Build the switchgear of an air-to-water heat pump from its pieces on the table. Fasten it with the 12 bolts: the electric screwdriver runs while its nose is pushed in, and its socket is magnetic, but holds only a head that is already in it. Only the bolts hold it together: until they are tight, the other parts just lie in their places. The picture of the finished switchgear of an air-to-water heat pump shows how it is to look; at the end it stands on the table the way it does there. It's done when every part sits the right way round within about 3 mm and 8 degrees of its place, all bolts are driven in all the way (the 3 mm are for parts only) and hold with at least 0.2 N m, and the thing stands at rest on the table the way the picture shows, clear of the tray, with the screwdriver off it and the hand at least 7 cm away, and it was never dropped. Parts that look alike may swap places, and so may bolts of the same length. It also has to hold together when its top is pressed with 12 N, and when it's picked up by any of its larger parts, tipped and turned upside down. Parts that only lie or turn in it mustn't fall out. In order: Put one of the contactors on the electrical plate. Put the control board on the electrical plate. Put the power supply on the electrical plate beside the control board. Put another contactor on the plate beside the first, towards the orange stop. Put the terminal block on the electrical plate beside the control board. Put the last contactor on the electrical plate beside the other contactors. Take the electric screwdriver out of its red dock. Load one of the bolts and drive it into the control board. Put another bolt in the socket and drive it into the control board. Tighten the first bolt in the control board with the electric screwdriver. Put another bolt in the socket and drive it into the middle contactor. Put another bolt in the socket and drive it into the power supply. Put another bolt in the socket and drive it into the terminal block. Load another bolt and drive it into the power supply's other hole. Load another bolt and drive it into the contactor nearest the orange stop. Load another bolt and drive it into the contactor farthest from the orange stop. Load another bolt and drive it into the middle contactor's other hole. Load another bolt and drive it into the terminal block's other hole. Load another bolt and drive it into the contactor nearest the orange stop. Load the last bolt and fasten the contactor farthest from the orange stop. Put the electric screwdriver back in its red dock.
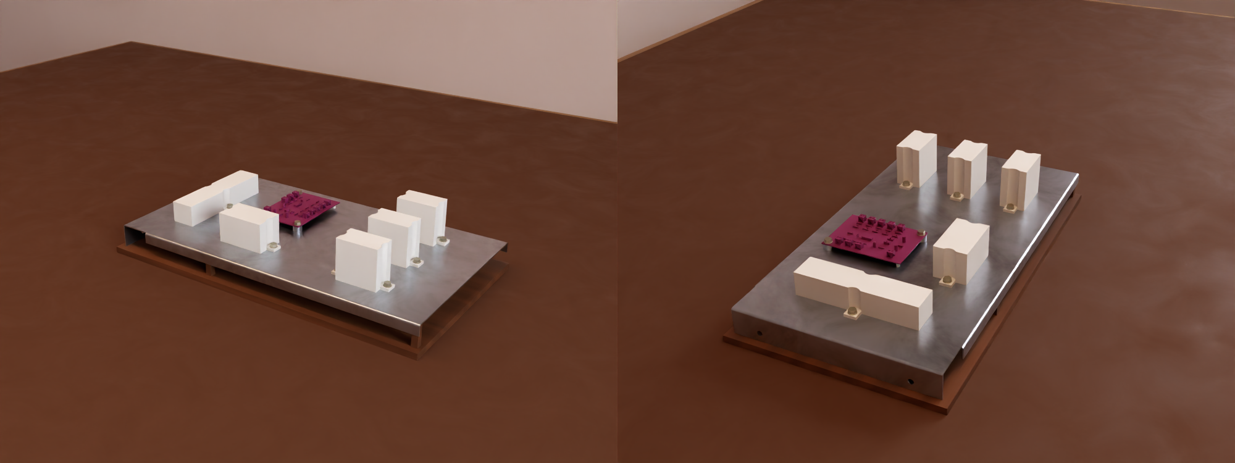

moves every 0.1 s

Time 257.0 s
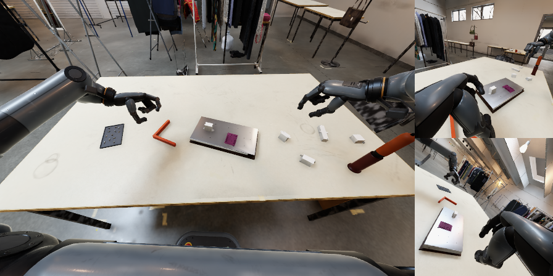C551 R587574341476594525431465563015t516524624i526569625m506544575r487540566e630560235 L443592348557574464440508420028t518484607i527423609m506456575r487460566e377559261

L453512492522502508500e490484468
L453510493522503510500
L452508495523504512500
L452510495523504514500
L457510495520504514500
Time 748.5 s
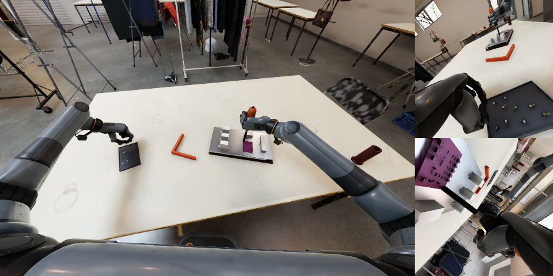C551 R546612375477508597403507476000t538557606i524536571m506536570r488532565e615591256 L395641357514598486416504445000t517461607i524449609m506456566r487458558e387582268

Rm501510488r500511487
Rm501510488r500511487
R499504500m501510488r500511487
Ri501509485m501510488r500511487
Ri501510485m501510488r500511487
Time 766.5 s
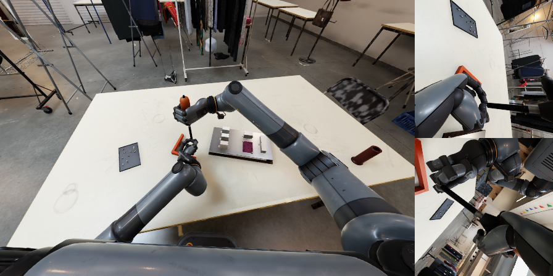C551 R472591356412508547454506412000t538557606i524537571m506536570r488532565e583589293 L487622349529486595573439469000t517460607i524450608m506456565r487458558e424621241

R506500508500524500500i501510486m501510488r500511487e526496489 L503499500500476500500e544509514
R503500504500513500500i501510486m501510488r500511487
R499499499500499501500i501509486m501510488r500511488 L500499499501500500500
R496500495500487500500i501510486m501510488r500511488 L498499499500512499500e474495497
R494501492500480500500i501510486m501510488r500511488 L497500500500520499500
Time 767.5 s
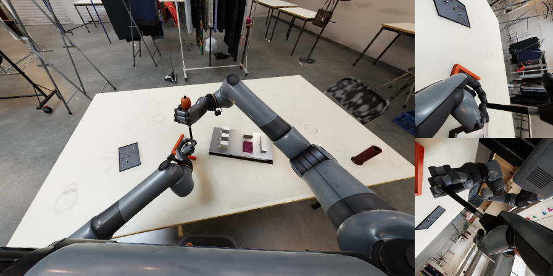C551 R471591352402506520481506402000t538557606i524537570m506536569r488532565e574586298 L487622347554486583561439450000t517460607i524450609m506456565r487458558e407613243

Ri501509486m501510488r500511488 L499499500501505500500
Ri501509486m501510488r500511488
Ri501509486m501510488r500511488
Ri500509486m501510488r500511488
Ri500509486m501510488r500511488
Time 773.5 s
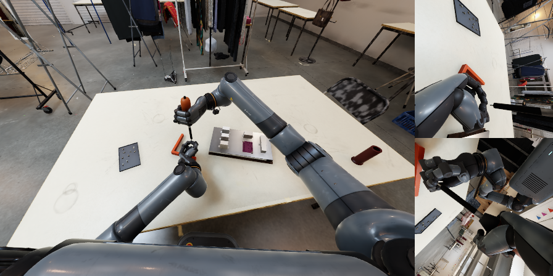C551 R470591352401506515486506401000t538557606i524537570m506536570r488532565e572585299 L487626349534486593571439465000t518460607i524451609m506456570r487459562e421620240

Ri500510486m501510489r500511488
Ri500510486m501510489r500511488
Ri500510486m501510489r500511488
Ri500510486m501510489r500511488
Ri500510486m501510488r500511488
Ri500510486m501510488r500511488
Ri500510486m501510489r500511488
Ri500510486m501510489r500511488
Ri500510486m501510489r500511488
Ri500510486m501510489r500511488
Ri500510486m501510489r500511488
Ri500510486m501510489r500511488
Ri500510486m501510489r500511488
Ri500510486m501510489r500511488
Ri500510486m501510489r500511488
Ri500510486m501510489r500511488
Ri500510486m501510489r500511488
Ri500510486m501510488r500511488
Ri500510486m501510488r500511488
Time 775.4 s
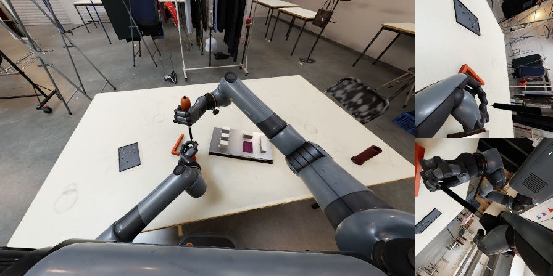C551 R470591352401506515486506401000t538557606i524537570m506536569r488532565e572585299 L487626349534486593571439465000t518460607i524451609m506456570r487459562e421620240

R501495500i500510486m501510489r500511488 L496497500501503501500t500501500i500498500m500500501r500500501
R502490500500501499500i500510486m501510489r500511488 L491493502503507501500t500504500i501494500m500500503r500501503e478491502
R510490504500506499500i500510486m501510489r500511488 L483488504506512500500t500507501i501490501m500500504r500501504
R522495510500511499500i500510486m501510489r500511488e526503490 L476482506509518500500i501491500
R535501514500516499500i500510486m501510489r500511488 L472477508511523501500t500504500m500500502
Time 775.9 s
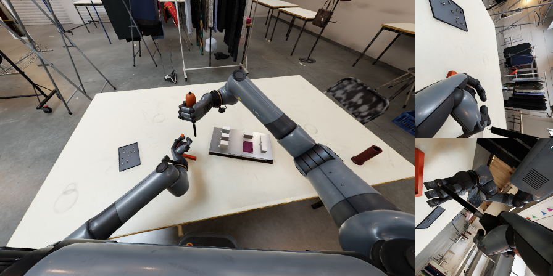C551 R477588355404507526474506404000t538557606i524537570m506536570r488532565e578585297 L480620350553477582562444445002t518467608i525441609m506456574r487460566e407613240

R543504516500520500500i500510486m501510489r500511488e540508476 L470473510513526502500i500498500
R546506518500522500500i500510486m501510489r500511488 L469473510513527502500
R546506519500522500500i500509486m501510489r500511488e537504472 L470474510512527502500
R545506519500522500500i500509486m501510489r500511488 L467474511510528503500
R544507520500522500500i500509486m501510489r500511488 L463475510508528505500
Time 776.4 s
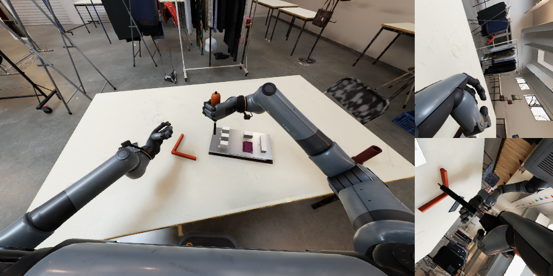C551 R502592365422506562438506422000t538557606i524537570m506536570r488532565e598589283 L462606353586467540526462411004t518468607i525439609m506456575r487460566e387594238

R544506520500523500500i500510486m501510489r500511488e526499474 L460479508505527509500
R545506520500523500500i500510486m501510489r500511488 L458483507502526513500
R541509519500520500500i500509486m501510489r500511488e520496479 L460484506499524516500
R535514516500517500500i500509486m501510489r500511488 L463486505495521519500
R523519511500512500500i500509486m501510489r500511488 L466489503492518522500
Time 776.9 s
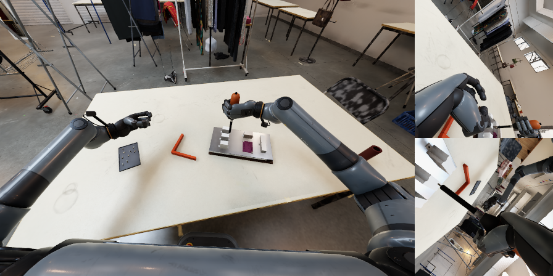C551 R524598375450506586414506449000t538557606i524537570m506536569r488532565e609589271 L440599354600494499496461408004t518468607i525439609m506456575r487460566e383587243

R510523504i500509486m501510489r500511488 L468492500491515524500e482453523
R502522500i500509486m501510489r500511488 L468497498490510525500
R499517500499501499500i500509486m501510489r500511488 L469502496490507527500
R499513500i500510486m501510489r500511488e498503499 L470507495491503528500
R500509499i500510486m501510489r500511488 L470510495492498528500
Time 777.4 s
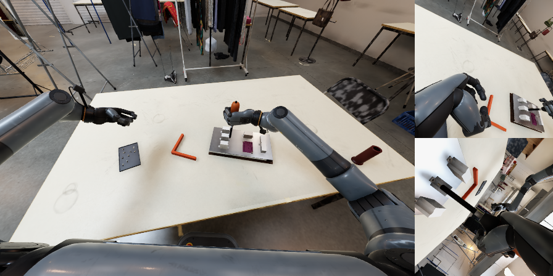C551 R525608376452506588412506452000t538557606i524537570m506536569r488532565e607593268 L423601352590539482508444417004t518468607i525439609m506456575r487460567e376564251

R500505499499500500500i500509486m501510489r500511488 L471514494494494528500
Ri500509486m501510489r500511488 L472517492496491528500
Ri500509486m501510489r500511488 L475520489498488527500
Ri500510486m501510489r500511488 L478522488500486526500
R500499499i500510486m501510489r500511488 L480523487502484525500
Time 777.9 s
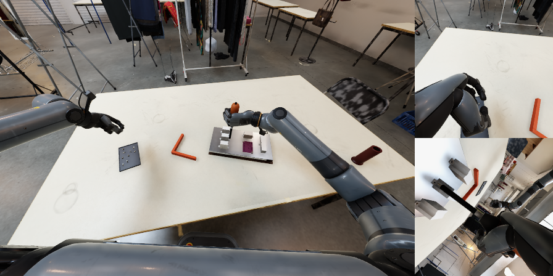C551 R525608376452506588412506452000t538557606i524537570m506536569r488532565e606594268 L408612348563578496551455427004t518468607i525439609m506456575r487460567e375542247

Ri500510486m501510489r500511488 L482524486503483524500
Ri500510486m501510489r500511488 L483526487504483523500
Ri500510486m501510489r500511488 L482527488504483523500
Ri500510486m501510489r500511488 L481528490504482523500
Ri500510486m501510489r500511488 L482529491504483523500
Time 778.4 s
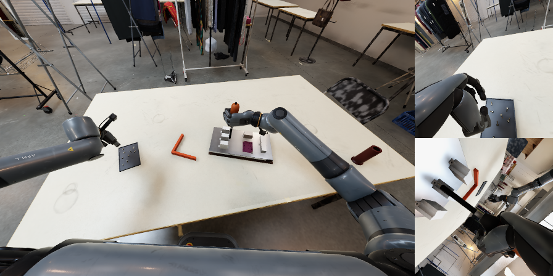C551 R525608376452506588413506452000t538557606i524537570m506536569r488532565e606594268 L398628343522596515584489448004t518468607i525439609m506456575r487460567e374546245

Ri500510486m501510489r500511488 L487531493504486518500
Ri500510486m501510489r500511488 L493532494503491512500
Ri500510486m501510489r500511488 L497527497501496506500
Ri500510486m501510489r500511488 L499519499
Ri500510486m501510489r500511488 L500510499500499501500
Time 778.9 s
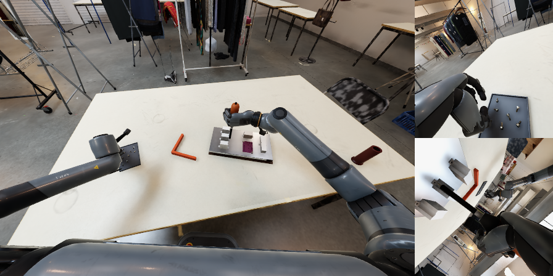C551 R525609376452506588412506452000t538557606i524537570m506536569r488532565e606594268 L394642341505598520590504457004t518468607i525439609m506456575r487460567e375566246

Ri500510486m501510489r500511488 L501504499
Ri500510486m501510488r500511488 L500500500500500500500
Ri500510486m501510488r500511488
Ri500510486m501510489r500511488 L500500499
Ri500510486m501510489r500511488
Ri500510486m501510489r500511488
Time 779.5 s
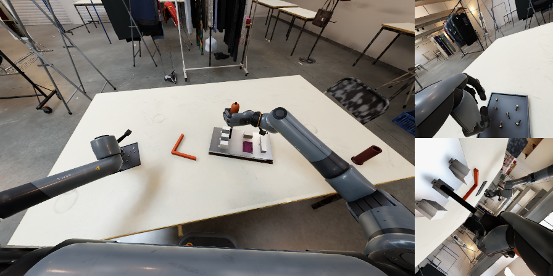C551 R525609376452506588412506452000t538557606i524537570m506536569r488532565e606594268 L394642341504598520590505458004t518468607i525439609m506456575r487460567e375567247

Ri500510486m501510489r500511488
Ri500510486m501510489r500511488
Ri500510486m501510489r500511488
Ri500510486m501510489r500511488
Ri500510486m501510489r500511488
Ri500510486m501510489r500511488
Ri500510486m501510489r500511488
Ri500510486m501510489r500511488
Ri500510486m501510489r500511488
Ri500510486m501510489r500511488
Ri500510486m501510489r500511488
Ri500510486m501510489r500511488
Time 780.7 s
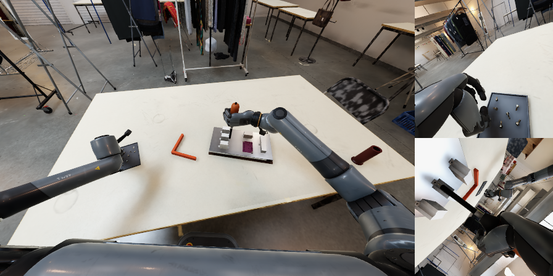C551 R525609376452506588413506452000t538557606i524537570m506536569r488532565e606594268 L394642341504598520590504458004t518468607i525439609m506456575r487460567e375567247

Ri500510486m501510489r500511488
Ri500510486m501510489r500511488
Ri500510486m501510489r500511488
Ri500510486m501510489r500511488
Ri500510486m501510489r500511488
Ri500510486m501510489r500511488
Ri500510486m501510489r500511488
Ri500510486m501510489r500511488
Ri500510486m501510489r500511488
Ri500510486m501510489r500511488
Ri500510486m501510489r500511488
Ri500510486m501510489r500511488
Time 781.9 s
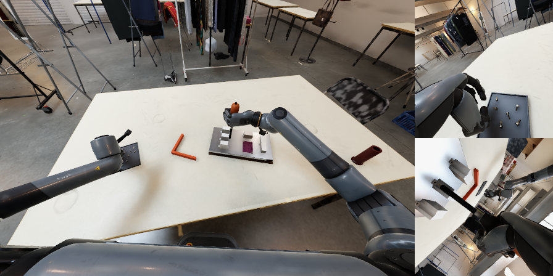C551 R525609376452506588413506452000t538557606i524537570m506536569r488532565e606594268 L394642341504598520590504458004t518468607i525439609m506456575r487460567e375567247

Ri500510486m501510489r500511488
Ri500510486m501510489r500511488
Ri500510486m501510489r500511488
Ri500510486m501510489r500511488
Ri500510486m501510489r500511488
Ri500510486m501510489r500511488
Ri500510486m501510489r500511488
Ri500510486m501510489r500511488
Ri500510486m501510489r500511488
Ri500510486m501510489r500511488
Ri500510486m501510489r500511488
Ri500510486m501510489r500511488
R500500500i500510486m501510489r500511488 L500502501
R500502500i500510486m501510489r500511488 L501507504
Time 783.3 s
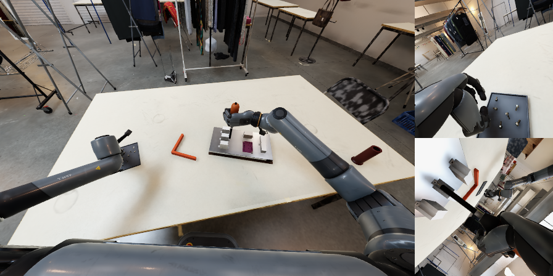C551 R525609376452506588412506452000t538557606i524537570m506536569r488532565e606594268 L394643342504598520590505458004t518468607i525439609m506456575r487460567e376567247

R500504500i500510486m501510489r500511488 L502511506500501500500
R500504501i500510486m501510489r500511488e500499501 L502513506
R499503501i500510486m501510489r500511488 L502513504500501500500
Ri500510486m501510489r500511488 L501511502
R498501500i500510486m501510489r500511488 L500508500
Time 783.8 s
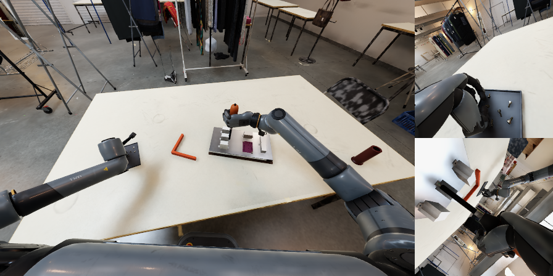C551 R525611376452506588413506452000t538557606i524537570m506536569r488532565e605595269 L395649344505598519590504456004t518468607i525439609m506456575r487460567e378573249

Ri500510486m501510489r500511488 L499506500
R498502500i500510486m501510489r500511488 L500505500
R498500501i500510486m501510489r500511488
R497499501i500510486m501510489r500511488 L500502500
Ri500510486m501510489r500511487
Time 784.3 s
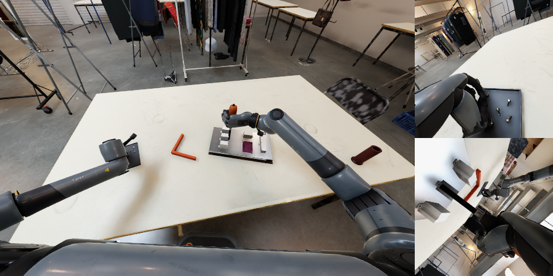C551 R523611377452506588413506452000t538557606i524537570m506536569r488532565e605595269 L395651344505598519590504456003t517467607i525439609m506456575r487460567e378575249

R498499500i500510486m501510489r500511487
R498499500i500510486m501510489r500511487 Lt500502501
Ri500510486m501510489r500511487 Lt500496501i500504500
R499499501i500510486m501510489r500511487 Li500505500
Ri500510486m501510489r500511487 Li500505500
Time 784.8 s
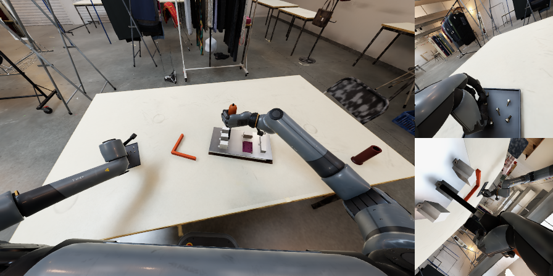C551 R523611377452507587413507452000t538557606i524537570m506536569r488532565e604595270 L395651344505598519590504456000t518464607i525443609m506456575r487460567e378575249

Ri500510486m501510489r500511487 Lt500497501i500505500
Ri500510486m501510489r500511487 Li500505500
Ri500510486m501510489r500511487 Lt500498501i500504500
R500500500i500510486m501510489r500511487 Lt500497500
R501501499i500510486m501510489r500511487 Lt500496500
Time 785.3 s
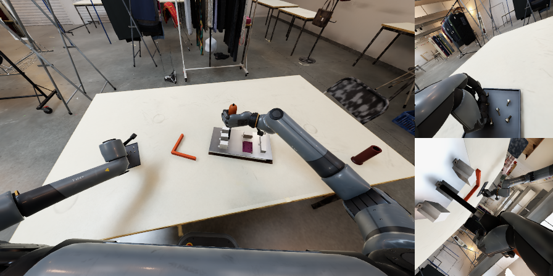C551 R523611377452506588413506452000t538557606i524537570m506536569r488532565e605595270 L395651344505598520590504456000t518461608i524448609m506456575r487460567e378575249

R502501498i500510486m501510489r500511487 Lt500500499i500502499
Ri500510486m501510489r500511487 Lt500499498i500504497m500500498r500499498
R500500500i500510486m501510489r500511488 L499501499t500498498i500505497m500500497r500500497
Ri500510486m501510489r500511488 L500498499m500500497r500500497
Ri500510486m501510489r500511488 L500495500m500500497r500500497e498493501
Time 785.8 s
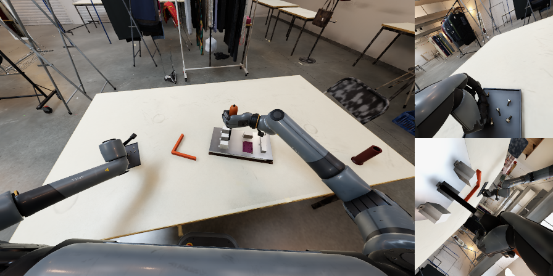C551 R524612376452506588413506452000t538557606i524537570m506536569r488532565e605595269 L395650344505598519590504456000t517461607i524450609m506456572r487460563e378574249

Ri500510486m501510489r500511488 L500491500i500503498m500500497r500500497
Ri500510486m501510489r500511488 L500488500t501497499m500500497r500500497
Ri500510486m501510489r500511488 L499485500m500500497r500500497
Ri500510486m501510489r500511487 L499484500m500500497r500499498
Ri500510486m501510489r500511487 L500487500m500500497
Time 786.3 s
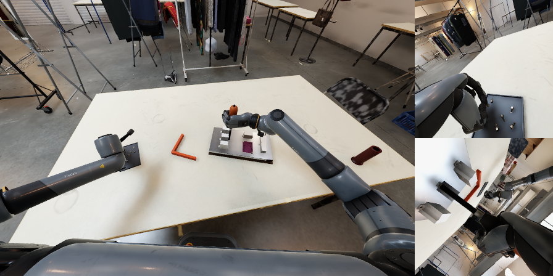C551 R524612376452506588413506452000t538557606i524537570m506536569r488532565e605595269 L395644344505598520590504456000t517461607i524450609m506456567r487459559e376570249

Ri500510486m501510489r500511488 L499491500r500499499
Ri500510486m501510489r500511488 Lr500499499
Ri500510486m501510489r500511488
Ri500510486m501510489r500511488
Ri500510486m501510489r500511488
Ri500510486m501510489r500511487
Ri500510486m501510489r500511487
Ri500510486m501510489r500511488
Ri500510486m501510489r500511488
Ri500510486m501510489r500511488
Ri500510486m501510489r500511488 Lt502497499
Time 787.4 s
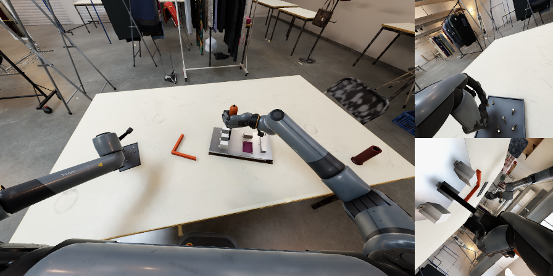C551 R524612376452506588413506452000t538557606i524537570m506536569r488532565e605595269 L395642344505598519590504456000t517461607i524450609m506456565r487458558e376568249

Ri500510486m501510489r500511488
Ri500510486m501510489r500511488
Ri500510486m501510489r500511487
Ri500510486m501510489r500511487
Ri500510486m501510489r500511488
Ri500510486m501510489r500511488
Ri500510486m501510489r500511488
Ri500510486m501510489r500511488
Ri500510486m501510489r500511488
Ri500510486m501510489r500511487
Ri500510486m501510489r500511487
Ri500510486m501510489r500511488
Ri500510486m501510489r500511488
Ri500510486m501510489r500511488
Ri500510486m501510489r500511488
Ri500510486m501510489r500511488
Ri500510486m501510489r500511488
Ri500510486m501510489r500511487
Ri500510486m501510489r500511487
Ri500510486m501510489r500511488 L500499500
R499500500i500510486m501510489r500511488 L501495500
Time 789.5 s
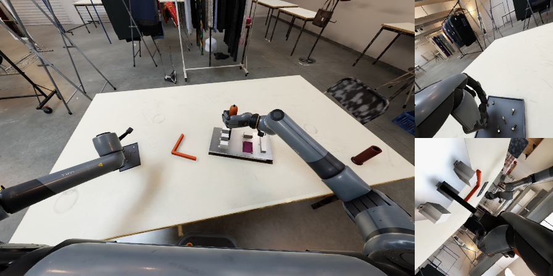C551 R524612376452506588413506452000t538557606i524537570m506536569r488532565e605595269 L395642345505598519590504456000t517461607i524450609m506456565r487458558e376568249

R499502501i500510486m501510489r500511488 L501489499
R499504501i500510486m501510489r500511487 L501480499
R499505501i500510486m501510489r500511487 L502473499500501498500
R499505501i500510486m501510489r500511487 L505470499501505492500e494462492
R500505501i500510487m501510489r500511487 L510472499501510485500
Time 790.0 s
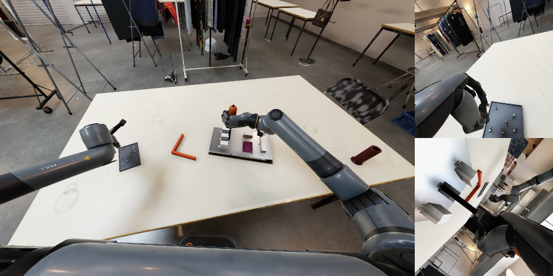C551 R524613377452507587413506452000t538557606i524537570m506536569r488532565e604595270 L397629344513597520588498452000t517461607i524450609m506456565r487458558e374558247

R500505500i500510487m501510489r500511487 L517477500501514480500
Ri500510487m501510489r500511487 L521483502500516477500
R499505500i500510486m501510489r500511487 L523487503500516475500
R499505501i500510486m501510489r500511487 L523488504501515475500
Ri500510486m501510489r500511487 L521490504502514477500
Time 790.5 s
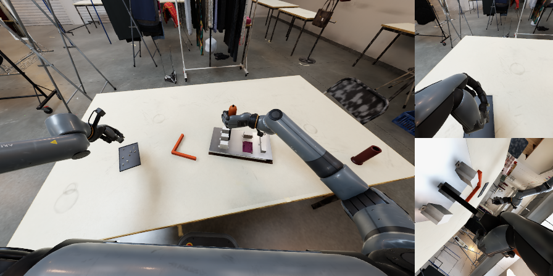C551 R524613377452508587413506452000t538557606i524537570m506536569r488532565e604595270 L409619344557581511563466430000t518461607i524450609m506456565r487458558e377531246

Ri500510486m501510489r500511487 L518491503502513479500
Ri500510486m501510489r500511487 L518493503503512479500
R499505500i500510486m501510489r500511487 L522494503505511477500
Ri500510486m501510489r500511487 L526495503506509475500e489547489
Ri500510486m501510489r500511487 L528495503508507474500
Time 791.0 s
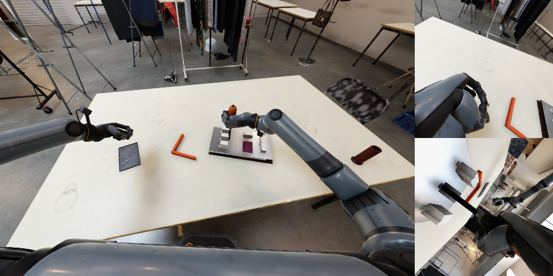C551 R524613377452508587413506452000t538557606i524537570m506536569r488532565e604595270 L421614345587550504530454416000t518461607i524450608m506456565r487458558e375539244

R500504500i500510486m501510489r500511487 L529497501510504474500
Ri500510486m501510489r500511487 L533499500512501474500
R501505500i500510486m501510489r500511487 L535501499513497474500
Ri500510486m501510489r500511487 L534501499513492476500
R500505500i500510486m501510489r500511487 L534503498512488477500
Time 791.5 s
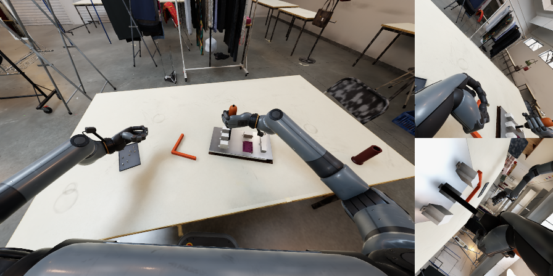C551 R524613377452508587413506452000t538557606i524537570m506536569r488532565e604595270 L440612345599504515516465408000t518461607i524450608m506456565r487458558e378576233

Ri500510486m501510489r500511487 L537507497511485478500
Ri500510486m501510489r500511487 L541509498508482480500
Ri500510486m501510489r500511487 L543510499504478483500
Ri500510486m501510489r500511487 L544512499499476486500e521524499
Ri500510486m501510489r500511487 L544514500494475489500
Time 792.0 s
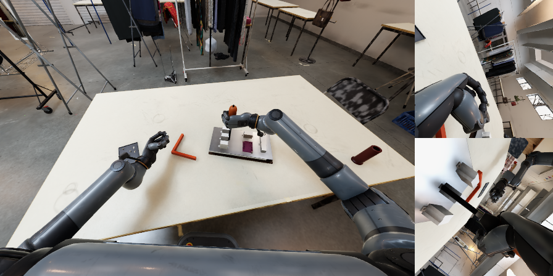C551 R524613377452508587413506452000t538557606i524537570m506536569r488532565e604595270 L463616346582472550540465415000t518461607i524450608m506456565r487458558e393600226

Ri500510486m501510489r500511487 L542517500489474492500
Ri500510486m501510488r500511487 L540516499486475494500
Ri500510486m501510488r500511487 L538516499485477496500
R500505500i500510486m501510489r500511487 L534514499486479497500e553534505
Ri500510486m501510489r500511487 L527512500488482498500
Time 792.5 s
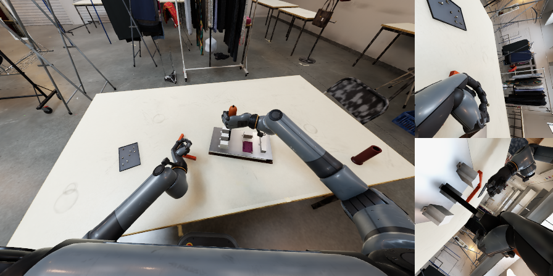C551 R524614377452508588413506452000t538557606i524537570m506536569r488532565e604595270 L483624348550482585565443449000t518461607i524450608m506456565r487458558e411615233

R500505500i500510486m501510489r500511487 L519508500492488498500
Ri500510486m501510489r500511487 L510505501495493499500
R500505501i500510486m501510488r500511487 L503503501
R500505501501501501500i500509486m501510488r500511487 Li500503499
Ri500510486m501510488r500511487
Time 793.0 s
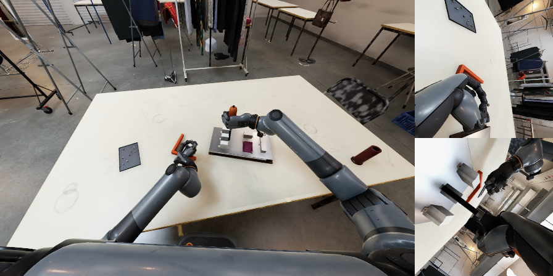C551 R524614377452508588413506452000t538557606i524537570m506536569r488532565e604596270 L487626349542487590569440459000t518461607i524450608m506456565r487458558e422620234

Ri500510486m501510488r500511487 L500500501
Ri500510486m501510488r500511487
Ri500510486m501510488r500511487
Ri500510486m501510489r500511487
Ri500510486m501510489r500511487
Ri500510486m501510488r500511487
Ri500510486m501510488r500511487
Ri500510486m501510488r500511487
Ri500510486m501510489r500511487
Ri500510486m501510489r500511487
Ri500510486m501510488r500511487
Ri500510486m501510488r500511487
R500502500i500510486m501510488r500511487
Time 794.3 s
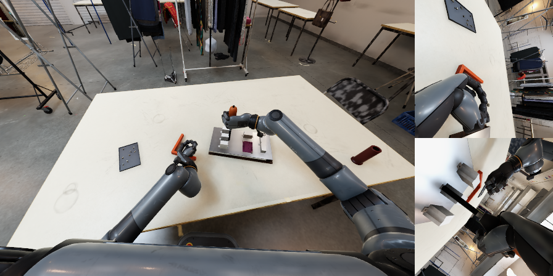C551 R524614377452508588412506452000t538557606i524537570m506536569r488532565e604596270 L487626349542487590569440459000t518461607i524451609m506456565r487458558e422620234

R500494499i500510486m501510489r500511487e503498499 Li500502499
R500487498i500510486m501510489r500511487
R500488498i500510486m501510488r500511487
Ri500510486m501510488r500511487
Ri500509486m501510488r500511487
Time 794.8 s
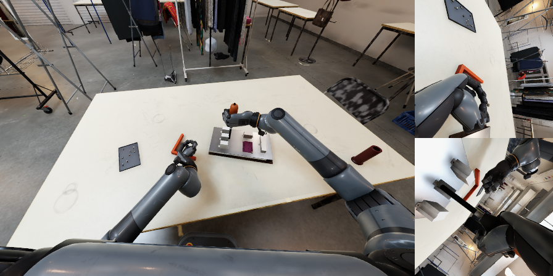C551 R524610376452506588412506452000t538557606i524537570m506536569r488532565e606594269 L487626349542487590569440459000t518461607i524450609m506456565r487458558e422620234

Ri500510486m501510489r500511488
Ri500510486m501510489r500511488
R500499500i500509486m501510489r500511487
Ri500509486m501510488r500511487
Ri500509486m501510488r500511487
Ri500509486m501510488r500511487
Ri500509486m501510489r500511488
Ri500509486m501510489r500511488
Ri500509486m501510489r500511488
Ri500509486m501510488r500511487 Lt501496498
Ri500509486m501510488r500511487
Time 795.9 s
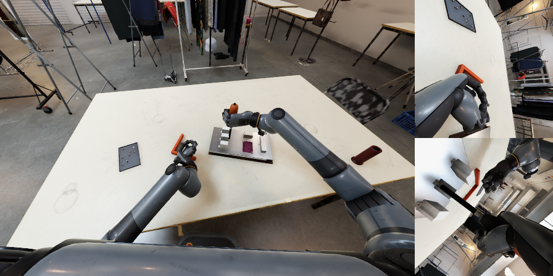C551 R524610376452506588412506452000t538557606i524537570m506536569r488532565e605594269 L487626349542487590569440459000t518461607i524450609m506456565r487458558e422620234

Ri500509486m501510488r500511487
Ri500509486m501510489r500511487
Ri500509486m501510489r500511488
Ri500509486m501510489r500511488
Ri500509486m501510488r500511487
Ri500509486m501510488r500511487
Ri500509486m501510488r500511487
Ri500509486m501510489r500511488
Ri500509486m501510489r500511488
Ri500509486m501510489r500511488
Ri500509486m501510488r500511487
Ri500509486m501510488r500511487
Ri500509486m501510488r500511487
Ri500509486m501510489r500511488
Ri500509486m501510489r500511488
Ri500509486m501510489r500511488
Ri500509486m501510488r500511487
Ri500509486m501510488r500511487
Ri500509486m501510488r500511487
Ri500509486m501510489r500511488
Ri500509486m501510489r500511488
Ri500509486m501510489r500511488
R500497500i500509486m501510488r500511487
